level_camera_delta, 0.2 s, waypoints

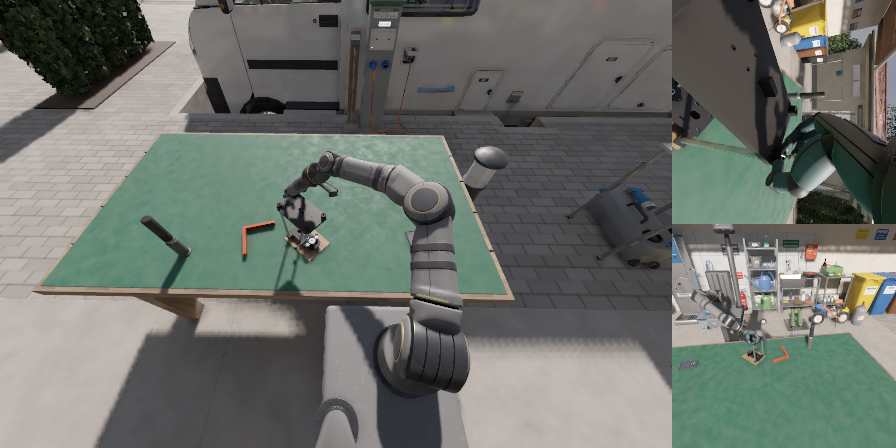R -151 596 551, -27 82 50, -88 0 -47, 7, tips 14 23 90, 15 50 92, 5 37 62. Base. Head 1 55. Camera 792, 0 82 57, 100 0 0

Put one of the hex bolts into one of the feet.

R500500500500500500495t501504499i501498499m500500496 B500499500
